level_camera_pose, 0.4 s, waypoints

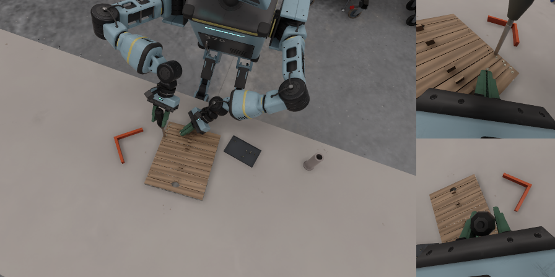R -155 871 489, -25 83 -49, -90 0 45, 35. L -68 1017 512, -75 57 -33, -40 0 91, 2. Base. Camera 1811, 4 90 43, 100 -5 0
R461718372475583451410500545035 L483754378425557467460500591002 B500500500

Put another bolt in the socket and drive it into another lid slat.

R461719372476584451411500545000 L483755378425558467460500591000
